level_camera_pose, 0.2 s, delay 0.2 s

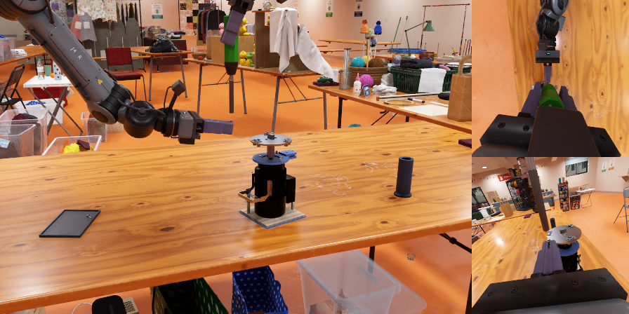R -23 250 1080, 95 16 25, 26 0 -97, 2. L -18 42 1082, -35 94 -3, -8 0 100, 37. Base. Camera 1236, 0 29 96, 100 1 0
R494563520595516525526500403002 L495510521465594497492500600037 B500500500

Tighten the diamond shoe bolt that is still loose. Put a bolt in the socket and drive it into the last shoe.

R494563520595516525526500403000 L496513521465594497492500600000
